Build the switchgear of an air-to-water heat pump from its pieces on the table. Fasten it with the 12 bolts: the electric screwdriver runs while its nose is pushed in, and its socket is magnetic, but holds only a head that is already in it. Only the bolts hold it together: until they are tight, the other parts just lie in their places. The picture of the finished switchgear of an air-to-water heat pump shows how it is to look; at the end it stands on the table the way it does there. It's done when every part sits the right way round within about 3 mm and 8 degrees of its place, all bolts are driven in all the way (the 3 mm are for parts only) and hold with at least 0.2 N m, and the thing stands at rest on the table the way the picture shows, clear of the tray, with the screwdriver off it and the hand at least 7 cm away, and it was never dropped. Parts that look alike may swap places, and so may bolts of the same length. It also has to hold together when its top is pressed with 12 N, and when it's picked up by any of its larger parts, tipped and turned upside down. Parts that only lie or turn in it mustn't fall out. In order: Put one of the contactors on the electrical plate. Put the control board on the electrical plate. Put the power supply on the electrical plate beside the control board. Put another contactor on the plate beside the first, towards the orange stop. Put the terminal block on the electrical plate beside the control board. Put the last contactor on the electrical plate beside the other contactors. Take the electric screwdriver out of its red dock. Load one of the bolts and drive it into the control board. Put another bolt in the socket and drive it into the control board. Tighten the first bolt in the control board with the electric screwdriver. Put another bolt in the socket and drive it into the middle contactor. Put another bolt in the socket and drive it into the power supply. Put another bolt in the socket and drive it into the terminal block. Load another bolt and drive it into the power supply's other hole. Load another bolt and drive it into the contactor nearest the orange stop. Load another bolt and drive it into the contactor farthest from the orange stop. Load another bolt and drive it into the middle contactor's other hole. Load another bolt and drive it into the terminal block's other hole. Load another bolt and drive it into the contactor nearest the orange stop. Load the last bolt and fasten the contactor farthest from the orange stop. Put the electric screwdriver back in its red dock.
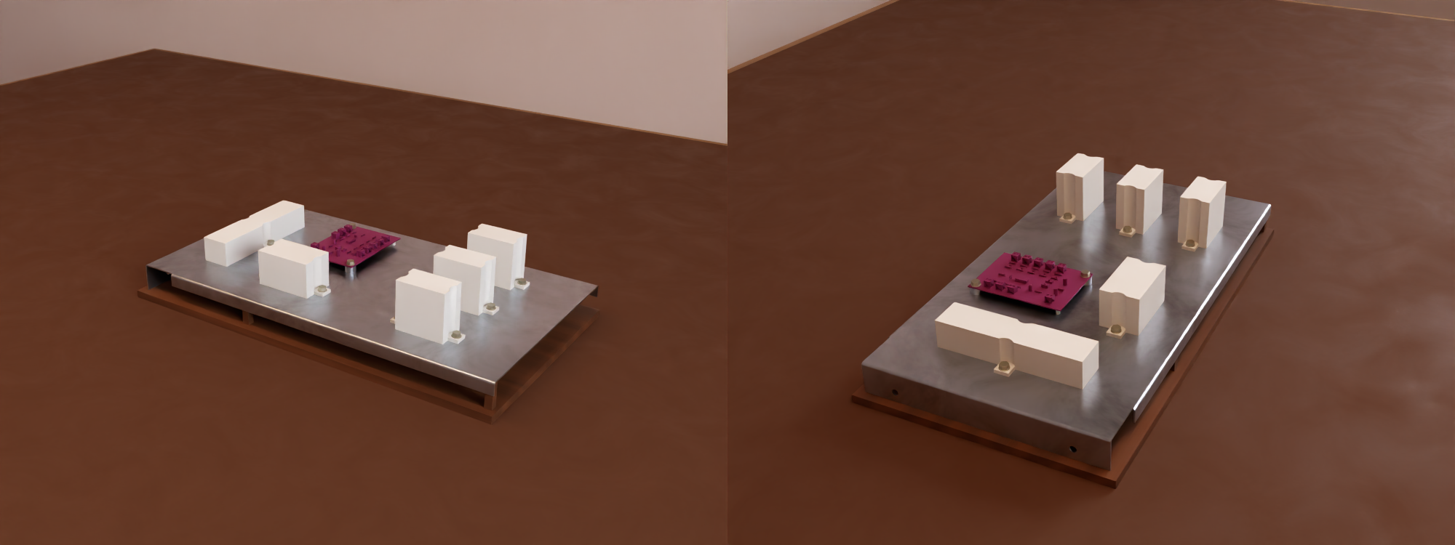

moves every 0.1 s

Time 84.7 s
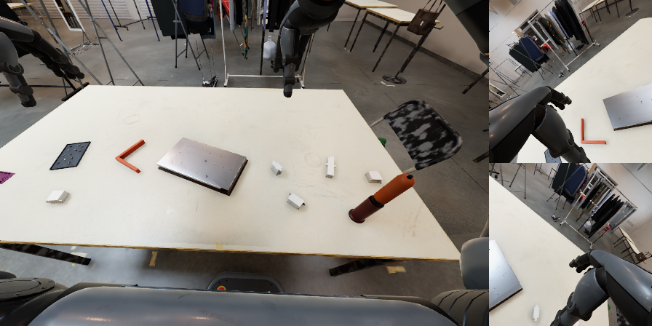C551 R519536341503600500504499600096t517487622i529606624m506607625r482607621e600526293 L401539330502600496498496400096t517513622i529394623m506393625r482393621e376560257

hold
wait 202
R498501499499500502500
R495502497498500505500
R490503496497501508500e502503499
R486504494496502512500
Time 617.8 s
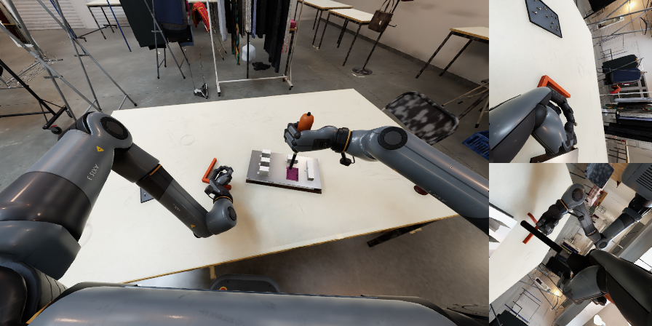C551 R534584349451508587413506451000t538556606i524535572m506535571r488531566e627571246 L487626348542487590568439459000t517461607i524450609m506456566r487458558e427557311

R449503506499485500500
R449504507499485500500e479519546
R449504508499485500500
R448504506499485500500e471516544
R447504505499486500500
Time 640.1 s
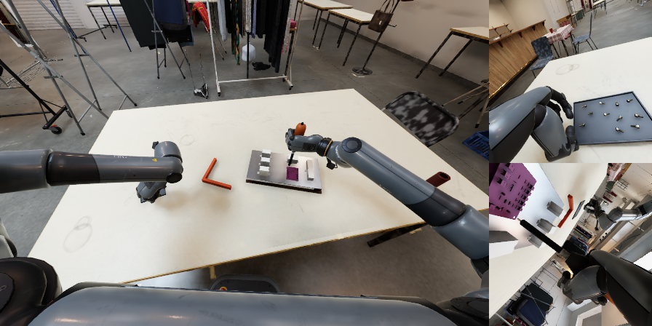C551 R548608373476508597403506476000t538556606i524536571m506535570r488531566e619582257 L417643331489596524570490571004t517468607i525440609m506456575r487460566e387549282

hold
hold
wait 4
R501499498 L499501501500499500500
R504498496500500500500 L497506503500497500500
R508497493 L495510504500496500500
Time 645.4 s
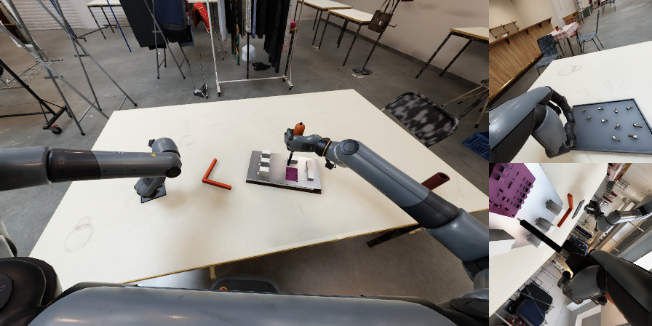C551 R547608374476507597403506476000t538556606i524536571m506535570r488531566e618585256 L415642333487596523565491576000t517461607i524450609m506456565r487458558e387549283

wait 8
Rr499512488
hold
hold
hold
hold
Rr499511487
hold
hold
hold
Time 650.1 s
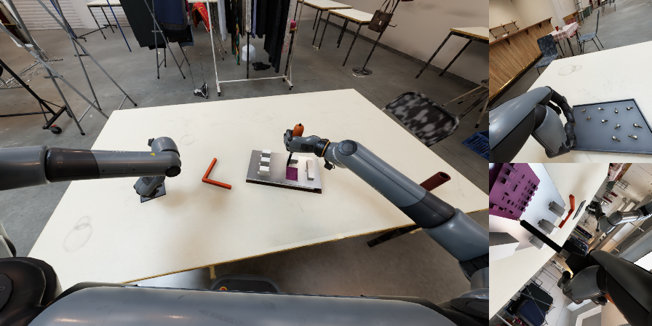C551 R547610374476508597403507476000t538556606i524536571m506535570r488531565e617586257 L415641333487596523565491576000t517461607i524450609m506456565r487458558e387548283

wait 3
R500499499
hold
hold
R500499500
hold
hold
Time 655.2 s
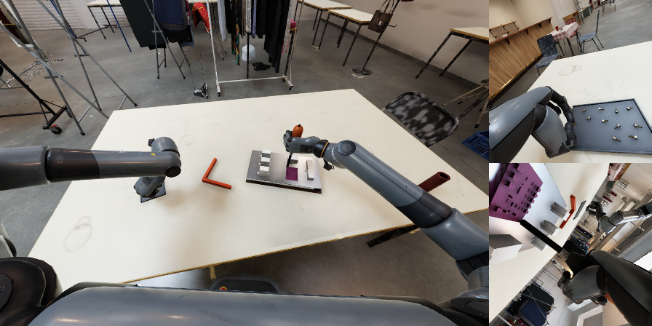C551 R547611375477508597403506476000t538556606i524536571m506535570r488531566e617587257 L415641333487596523565491576000t517461607i524450609m506456565r487458558e387548283

hold
R500501498
hold
hold
hold
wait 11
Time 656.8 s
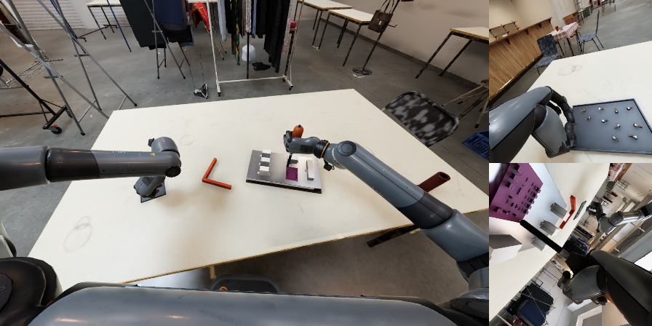C551 R547611374476508597403507476000t538556606i524536571m506535570r488531566e617587257 L415641333487596523565491576000t517461607i524450609m506456565r487458558e387548283

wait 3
R499500500
hold
R500500500
hold
R500500501
hold
hold
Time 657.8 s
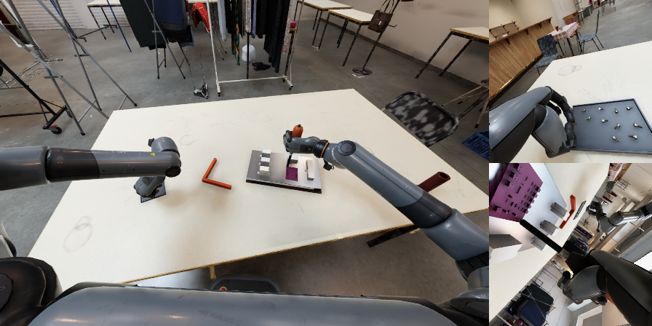C551 R547611374476508597403506476000t538556606i524536571m506535570r488531566e617587257 L415641333487596523565491576000t517461607i524450609m506456565r487458558e387548283

Ri501510485
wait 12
Rm500511487
hold
hold
R500500499
hold
R500500499
R500501499
hold
R500502500
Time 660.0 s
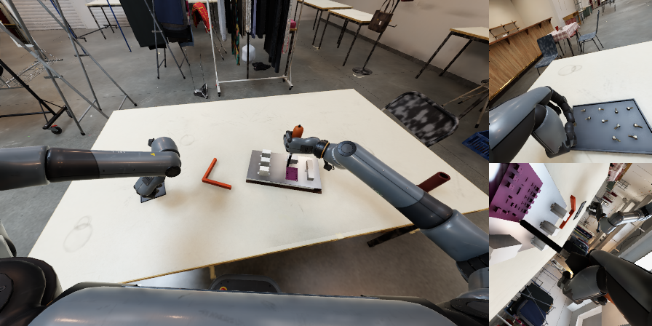C551 R547611374476508597403507476000t538556606i524536571m506535570r488531566e617587257 L415641333487596523565491576000t517461607i524450609m506456565r487458558e387548283

R501503501
R501505501
hold
hold
hold
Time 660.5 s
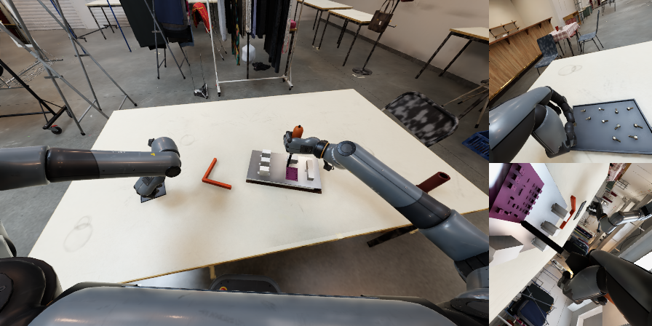C551 R547612375476508597403506476000t538556606i524536571m506535570r488531566e617588257 L415641333487596523565491576000t517461607i524450609m506456565r487458558e387548283

hold
hold
hold
hold
hold
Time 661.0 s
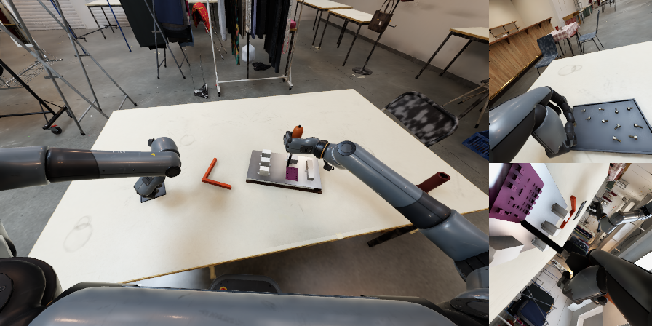C551 R547612375476508597403506476000t538556606i524536571m506535570r488531566e617588257 L415641333487596523565491576000t517461607i524450609m506456565r487458558e387548283

hold
hold
hold
Ri501510484
R500501500
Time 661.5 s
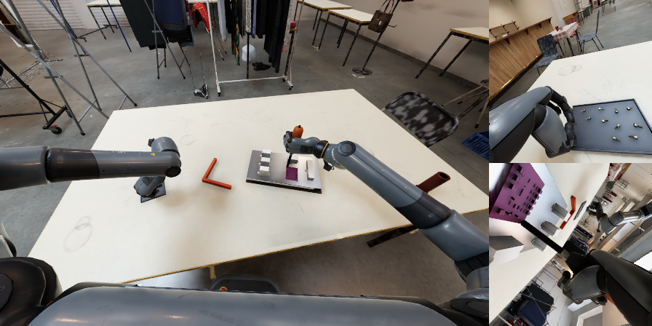C551 R547612375476508597403506476000t538556606i524536571m506535570r488531566e617588257 L415641333487596523565491576000t517461607i524450609m506456565r487458558e387548283

R500499500
R500499499
hold
hold
R500500500
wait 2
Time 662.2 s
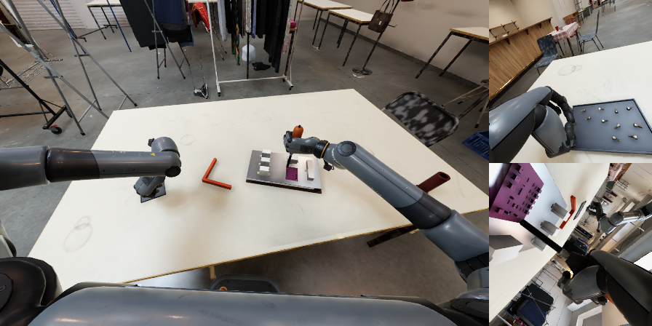C551 R547612374476508597403506476000t538556606i524536571m506535570r488531566e617588257 L415641333487596523565491576000t517461607i524450609m506456565r487458558e387548283

R501497499e502497500
R501490498
R501486498
hold
R500496499
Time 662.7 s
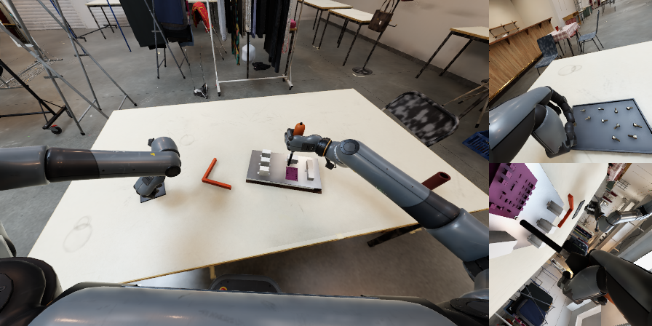C551 R547608374476507597403506476000t538556606i524536571m506535570r488531566e618585256 L415641333487596523565491576000t517461607i524450609m506456565r487458558e387548283

hold
hold
hold
hold
Rr499511486
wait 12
Rm500511488r499512487
hold
hold
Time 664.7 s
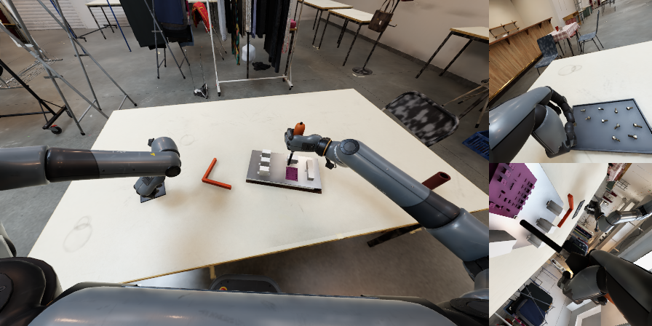C551 R547608374476507597403506476000t538556606i524536571m506535570r488531566e618585256 L415641333487596523565491576000t517461607i524450609m506456565r487458558e387548283

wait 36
L499496500
Ri501510485 L499491501
L499484501
L500477500
L508474500505502499500
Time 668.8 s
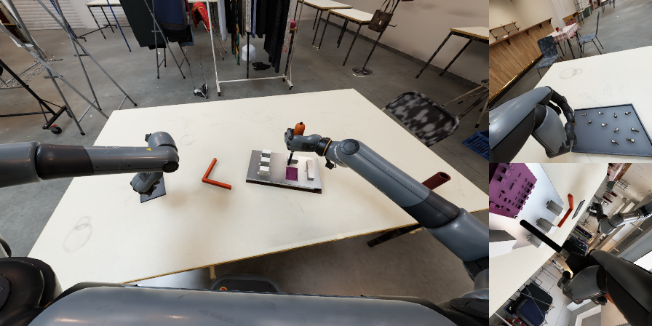C551 R547608374476507597403506476000t538556606i524536571m506535570r488531566e618585256 L414635333487596523565491576000t517461607i524450609m506456565r487458558e386545281

L519474502512505498500
L530484505518507498500e498491495
L539495508523509497500
L543502509525510496500
L543503507525511496500
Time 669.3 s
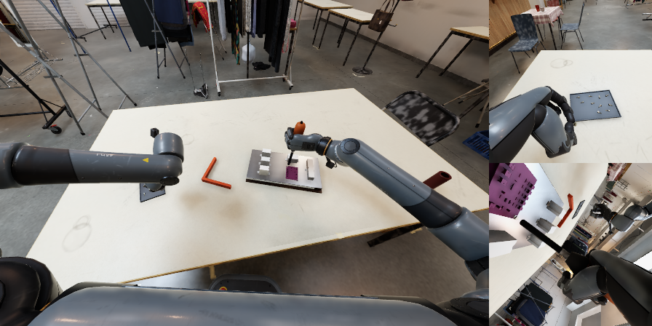C551 R547607374476507597403506476000t538556606i524536571m506535570r488531566e618584256 L432626337497583556573464558000t517461607i524450609m506456565r487458558e385542279

L543502506526511496500
L544501507526511495500
R500495500e501493501 L544501508526511495500
R500489501 L544502508526511496500t501497499
R498480500e506483504 L544502508527511496500
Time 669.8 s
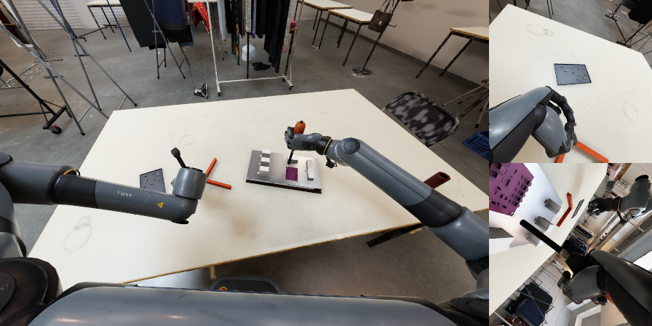C551 R547606374476507597403506476000t538556606i524536571m506535570r488531566e619584257 L456625342516548586577440519000t517461607i524450609m506456565r487458558e390555286

R496474498499499500500e509479505 L543503509527511496500
R483474493500493500500e504487507 L543504510527511496500
R467483487500487500500 L542505509526511496500
R456488486499483500500e489509516 L537505508523510496500
R453488487499482500500 L530505508520508497500t501497499i500504498
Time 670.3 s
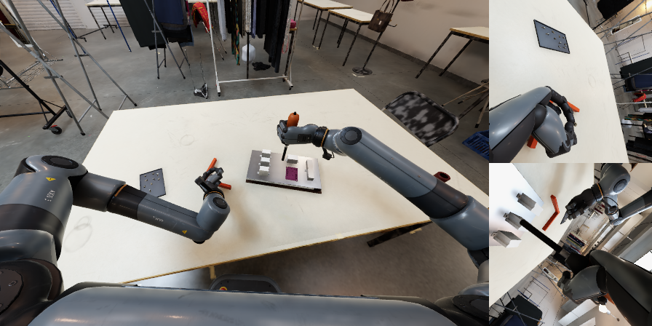C551 R534596370461507592408506461000t538556606i524536571m506535570r488531566e618581262 L479625346536503593572435474000t517461607i524450609m506456565r487458558e403571295

R453490488499482500500e484510523 L522503507515506498500
R454493487499482500500 L515502505510505499500
R455493487500481500500e480508526 L507501502505503499500t501496498i500504497
R455493487500481500500 L502500500502501500500
R454494489499482499500
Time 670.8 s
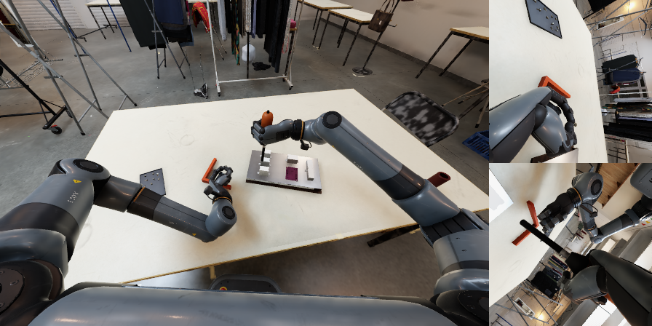C551 R509592363432506573427506432000t538556606i524536571m506535570r488531566e608586275 L487625347542486590568440459000t517461607i524450609m506456565r487458558e410576298

R453493490499482499500e472501531 L500500500
R454492490499482500500
R456490489499482500500
R456491489499483499500e467494529
R457492490500484499500
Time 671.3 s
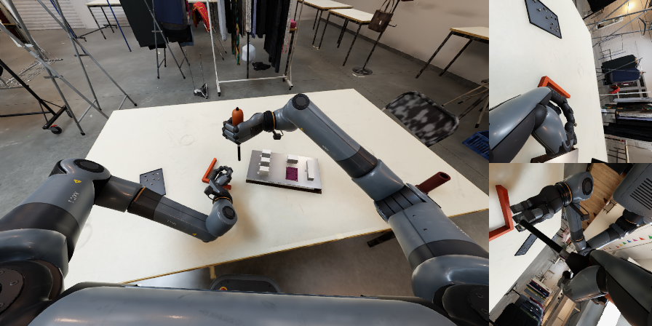C551 R484588358412507547453506412000t538556606i524536571m506535570r488531565e590586290 L487626348542487590568440459000t517461607i524450609m506456565r487458558e410576298

R465498491500487499500
R474504493500490499500
R486509495499494499500
R495510497e496501501
R500507498
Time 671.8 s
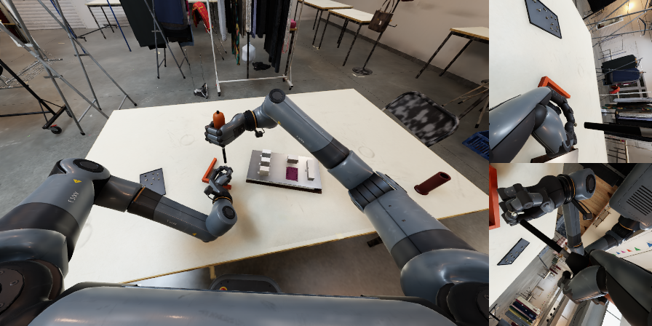C551 R471590354406507533468505406000t538556606i524536571m506535570r488531565e579586296 L487625348542487590568440459000t517461607i524450609m506456565r487458558e410576298

R501502499
hold
R500500500
Ri501510484
hold
R501499499501500499500
hold
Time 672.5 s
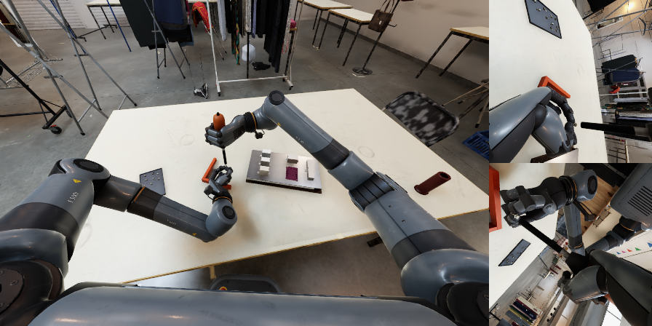C551 R471591354406507533468506406000t538556606i524536571m506535570r488531565e580586296 L487625348542487590568440459000t517461607i524450609m506456565r487458558e410576298

R500499500
hold
hold
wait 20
L500498500501500500500
L501496501503500499500
